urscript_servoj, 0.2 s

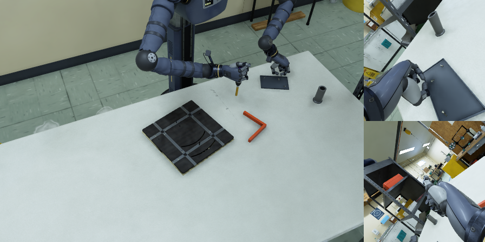R joints 57 54 -106 116 98 53 43, 477 -69 270, 27 96 13, 94 -29 18, 0, tips 54 100 78, 22 34 62, 5 30 59, -12 27 53, -27 39 71. L joints 47 42 -88 109 16 -92 120, 462 214 22, 3 -1 -100, -71 -70 -1, 0, tips 18 -36 106, 18 -59 108, 6 -44 74, -10 -40 66, -21 -39 59. Torso joints 738. Base. Camera 1246 -1119 1369, -49 41 -77, 64 77 0
servoj([1.0033, 0.9478, -1.8513, 2.0306, 1.7128, 0.9293, 0.7530]) # right
rq_move(255) # right
set_thumb([0.054, 0.100, 0.078]) # right
set_index([0.022, 0.034, 0.062]) # right
set_middle([0.005, 0.030, 0.059]) # right
set_ring([-0.012, 0.027, 0.053]) # right
set_little([-0.027, 0.039, 0.071]) # right
servoj([0.8230, 0.7335, -1.5334, 1.8967, 0.2863, -1.6121, 2.0895]) # left
rq_move(255) # left
set_thumb([0.018, -0.036, 0.106]) # left
set_index([0.018, -0.059, 0.108]) # left
set_middle([0.006, -0.044, 0.074]) # left
set_ring([-0.010, -0.040, 0.066]) # left
set_little([-0.021, -0.039, 0.059]) # left
set_torso([0.738])
set_base([0.000, 0.000, 0.0000])

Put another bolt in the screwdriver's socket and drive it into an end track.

servoj([1.0051, 0.9496, -1.8514, 2.0342, 1.7167, 0.9255, 0.7467]) # right
set_index([0.022, 0.035, 0.061]) # right
set_middle([0.005, 0.032, 0.059]) # right
set_ring([-0.011, 0.028, 0.051]) # right
set_little([-0.028, 0.040, 0.069]) # right
servoj([0.8174, 0.7157, -1.5288, 1.8648, 0.3065, -1.6206, 2.0829]) # left
set_index([0.018, -0.058, 0.108]) # left
